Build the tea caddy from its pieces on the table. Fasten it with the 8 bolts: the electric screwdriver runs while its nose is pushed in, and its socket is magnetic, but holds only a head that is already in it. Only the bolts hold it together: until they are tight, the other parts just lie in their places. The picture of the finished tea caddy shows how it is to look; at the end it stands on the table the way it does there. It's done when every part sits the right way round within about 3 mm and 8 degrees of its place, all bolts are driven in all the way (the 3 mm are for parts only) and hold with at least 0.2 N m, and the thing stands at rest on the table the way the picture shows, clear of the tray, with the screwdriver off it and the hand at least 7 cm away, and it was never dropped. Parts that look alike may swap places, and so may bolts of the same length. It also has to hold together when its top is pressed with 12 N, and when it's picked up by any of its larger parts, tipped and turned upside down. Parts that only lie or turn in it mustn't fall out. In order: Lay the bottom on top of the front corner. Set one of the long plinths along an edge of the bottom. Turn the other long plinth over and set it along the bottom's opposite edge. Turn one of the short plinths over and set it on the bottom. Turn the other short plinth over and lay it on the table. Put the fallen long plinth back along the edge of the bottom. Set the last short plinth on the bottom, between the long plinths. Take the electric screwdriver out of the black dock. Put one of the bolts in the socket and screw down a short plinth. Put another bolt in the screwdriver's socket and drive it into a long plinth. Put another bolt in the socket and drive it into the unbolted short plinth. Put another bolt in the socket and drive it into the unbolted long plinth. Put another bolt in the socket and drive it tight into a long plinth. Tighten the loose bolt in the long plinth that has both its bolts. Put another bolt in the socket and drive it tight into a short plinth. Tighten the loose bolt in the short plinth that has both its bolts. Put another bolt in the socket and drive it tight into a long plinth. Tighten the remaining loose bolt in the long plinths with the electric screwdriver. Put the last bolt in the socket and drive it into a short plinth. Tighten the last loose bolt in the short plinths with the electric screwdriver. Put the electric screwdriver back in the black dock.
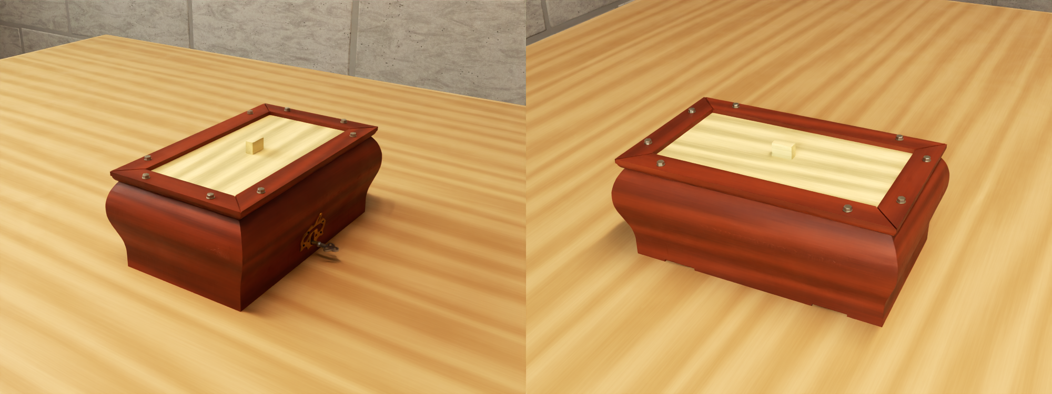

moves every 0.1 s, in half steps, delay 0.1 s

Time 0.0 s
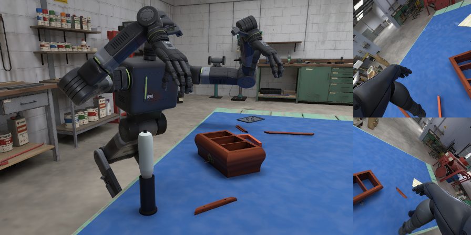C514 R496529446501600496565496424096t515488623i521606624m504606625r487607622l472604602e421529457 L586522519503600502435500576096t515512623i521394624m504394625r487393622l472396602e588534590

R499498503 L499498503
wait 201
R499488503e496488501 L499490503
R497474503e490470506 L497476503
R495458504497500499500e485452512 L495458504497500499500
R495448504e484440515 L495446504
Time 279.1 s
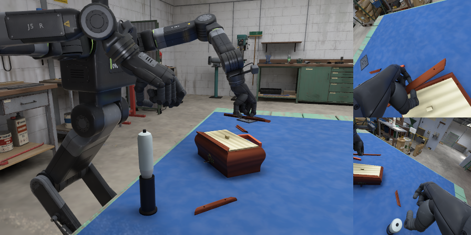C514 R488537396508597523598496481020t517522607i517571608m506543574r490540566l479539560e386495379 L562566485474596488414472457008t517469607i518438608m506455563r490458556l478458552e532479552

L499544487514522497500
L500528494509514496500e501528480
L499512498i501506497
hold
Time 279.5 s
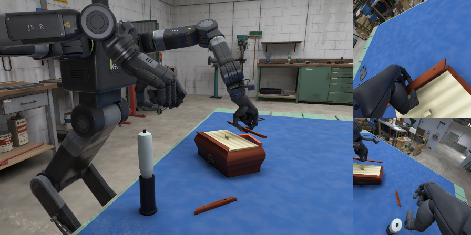C514 R488537396508597523598496481020t517522607i517571608m506543574r490540566l479539560e386496379 L562573483475597498409476465008t517470607i518438608m506455563r490458556l478458552e533485547

hold
hold
hold
L499498503
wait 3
L499498503
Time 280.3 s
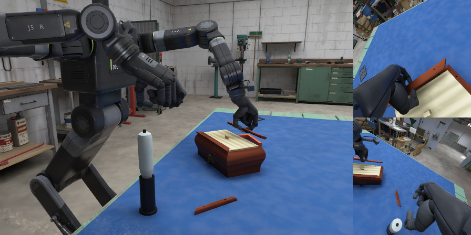C514 R488537396508597523598496481020t517522607i517571608m506543574r490540566l479539560e386495379 L561573483475597498409476465008t517470607i518438608m506455563r490458556l478458552e533485547

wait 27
L499502503501500502500
L494512502504500505500
L492518501504500505500
L493520498504500505500
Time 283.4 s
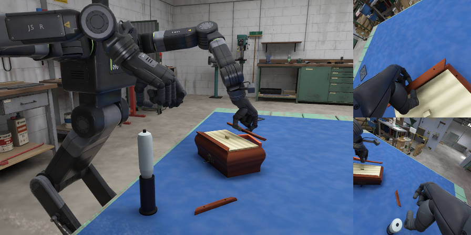C514 R488537396508597523598496481020t517522607i517571608m506543574r490540566l479539560e386495379 L561576483473596500410474465008t517470607i518438608m506455563r490458556l478458552e533487546

L497514499e500522494
Re498500501 L497508499
hold
hold
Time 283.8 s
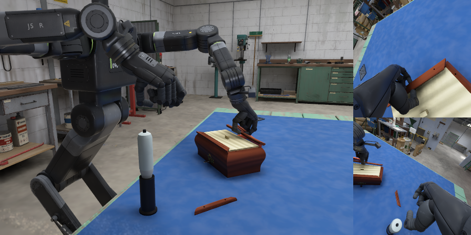C514 R488537396508597523598497481020t517522607i517571608m506543574r490540566l479539560e386495379 L560579483471596501410474464008t517470607i518438608m506455564r490458556l478458552e533491545

hold
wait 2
L499498503
hold
hold
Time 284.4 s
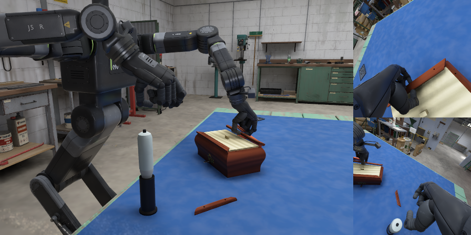C514 R488537396508597523598496481020t517522607i517571608m506543574r490540566l479539560e386495379 L560578483472596501410474464008t517470607i518438608m506455563r490458556l478458552e533490545

Li501505498
hold
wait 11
Lt499498498
hold
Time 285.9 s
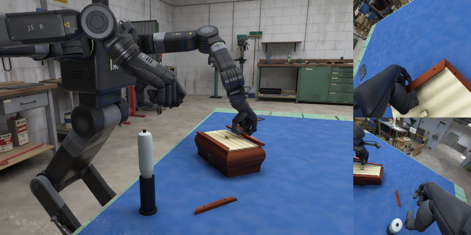C514 R488537396508597523598496481020t517522607i517571608m506543574r490540566l479539560e386495379 L560578483472596501410474464008t517470607i518438608m506455563r490458556l478458552e533490545

hold
hold
hold
L499500503499498498500
L499502503e501508502
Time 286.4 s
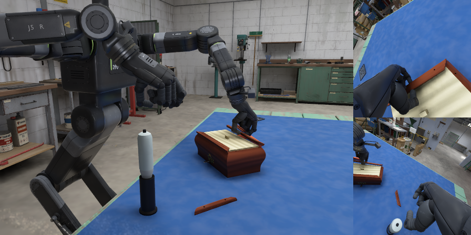C514 R488537396508597523598496481020t517522607i517571608m506543574r490540566l479539560e386495379 L560578483472596500410474464008t517469606i518438608m506455563r490458556l478458552e533490545

L497504503501500497500
L497506503501500497500e501516504
L498506501
L498506501
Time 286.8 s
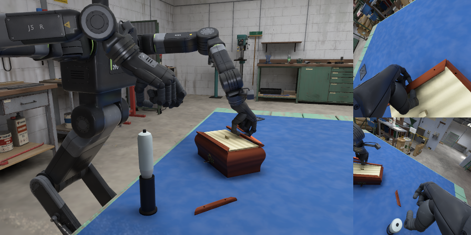C514 R488537396508597523598496481020t517522607i517571608m506543574r490540566l479539560e386496379 L560579483473596501410476464008t517469606i518438608m506455563r490458556l478458552e533493546

L500506500
L499506503
L499504503
L499498503t500498499
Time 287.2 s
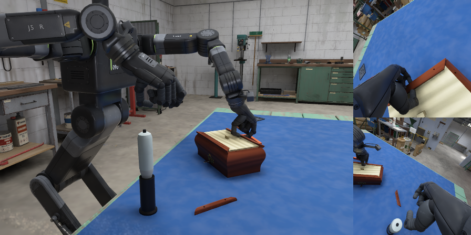C514 R488537396508597523598496481020t517522607i517571608m506543574r490540566l479539560e386496379 L560580483474596501410476464008t517469606i518438608m506455563r490458556l478458552e533494546

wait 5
Li501506497
hold
hold
hold
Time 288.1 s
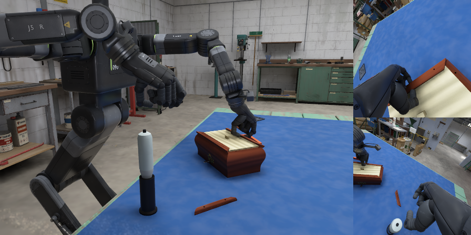C514 R488537396508597523598496481020t517522607i517571608m506543574r490540566l479539560e386496379 L560580483474596501410476464008t517469606i518438608m506455563r490458556l478458552e533493546

hold
hold
hold
hold
hold
hold
hold
hold
hold
hold
hold
hold
hold
Lt501498499
hold
hold
Lt500498499
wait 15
Lt500499499i500504498
Lt500499500i500501500
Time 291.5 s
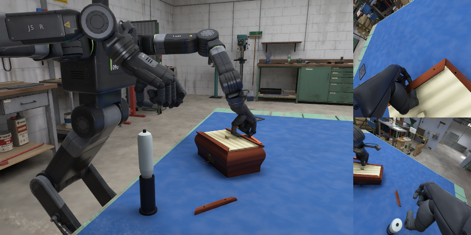C514 R488537396508597523598496481020t517522607i517571608m506543574r490540566l479539560e386496379 L560580483474596501410476464008t517469606i518438608m506455563r490458556l478458552e533493546

Lt500501500i500499500
Lt500502500i500499500
Lt500503500i500499499
Lt500503500i500498499
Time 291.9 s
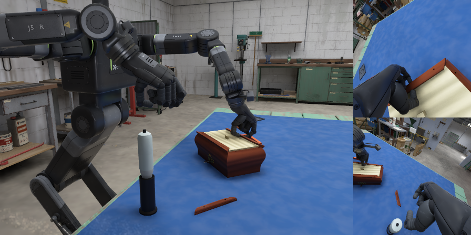C514 R488537396508597523598496481020t517522607i517571608m506543574r490540566l479539560e386496379 L560580483474596501410476464011t517471606i518436608m506455563r490458556l478458552e533494546

Lt500505500i500495499m500501503r500501502l500501501
Lt500503500m500501507r500503503l500502505
Lt500501500m500501507r500501506l500501504
Lm500500506r500501504
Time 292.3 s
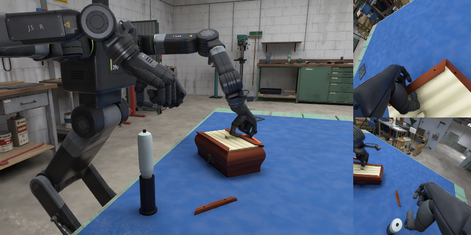C514 R488537396508597523598496481020t517522607i517571608m506543574r490540566l479539560e386496379 L560580483474596501410476464017t517475606i518431607m506456570r490460560l478460555e533494546

Lm500500504l500500502
Lr500500502
L501496502r500500502
L499494503m500500501r500500502l501500502
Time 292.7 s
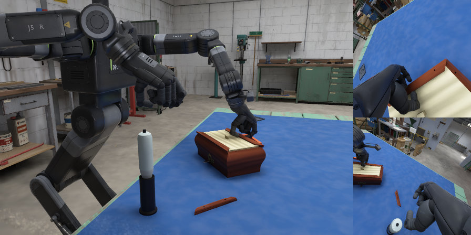C514 R488537396508597523598496481020t517522607i517571608m506543574r490540566l479539560e386496379 L560580483474596501410476464016t517475606i518431607m506456573r490460563l478460557e533494546

L499486503r500500502
L496476506r500500502
L490464508l500501501
L483454513
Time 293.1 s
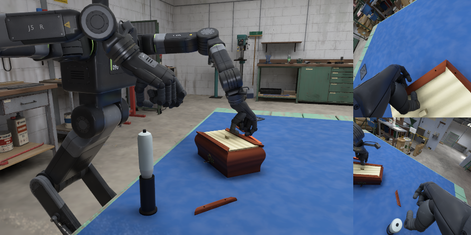C514 R488537396508597523598496481020t517522607i517571608m506543574r490540566l479539560e386496379 L559576483474596501410476464016t517475606i518431607m506456574r490460566l479460559e533491547

L482452513
L485460512
L490474508
L495488504
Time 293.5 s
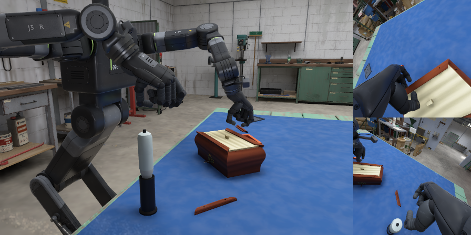C514 R488537396508597523598496481020t517522607i517571608m506543574r490540566l479539560e386496379 L556568485474597501410476464016t517475606i518431607m506456574r490460566l478461560e533486551

hold
hold
hold
hold
hold
hold
hold
hold
hold
hold
hold
hold
L499498503
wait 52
L500496506499500498500t499502500i499498500
L502492516500500496500
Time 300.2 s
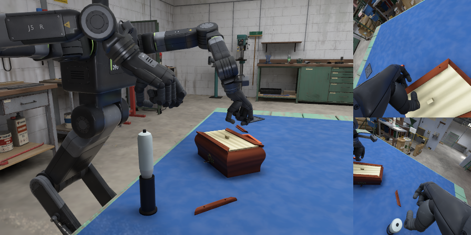C514 R488537396508597523598496481020t517522607i517571608m506543574r490540566l479539560e386496379 L556568485474596501410476464016t517475606i518431607m506456574r490460566l478461560e533486551

L504484533502502493500t500502500e500478522
L509478552504504488500
L515470572505504481500
L516460592507506478500
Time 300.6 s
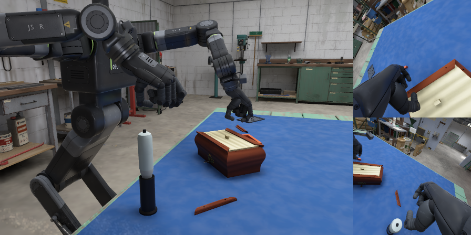C514 R488537396508597523598496481020t517522607i517571608m506543574r490540566l479539560e386495379 L558565492480598503408483465019t517477606i517429607m506456574r490460566l478461560e533481559

L519456604507506478500
L518460609505506481500e484482605
L519470611503506486500
L520480612501508491500e471518625
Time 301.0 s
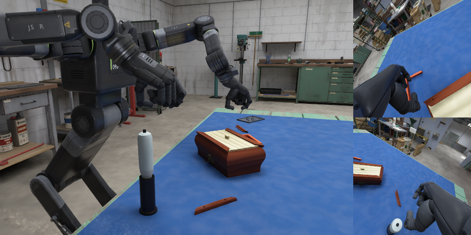C514 R488537396508597523598496481020t517522607i517571608m506543574r490540566l479539560e386496379 L562557513495600507405498469020t517477606i517429607m506456574r490460566l478461560e530476579

L523486615500508494500
L523496615499508498500e453534623
L523504615497508499500
L522518618498506501500
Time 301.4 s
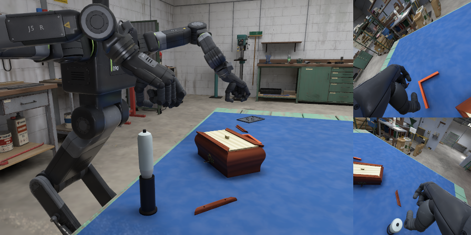C514 R488536396508597523598496481020t517522607i517571608m506543574r490540566l479539560e386496379 L566555536499600507403501474020t517477606i517429607m506456574r490460566l478461560e521482605

L522530618498506501500e429552600
Re500500500 L522532614497506499500
L521536612497508499500e430542574
Re498486501 L522536607497508497500
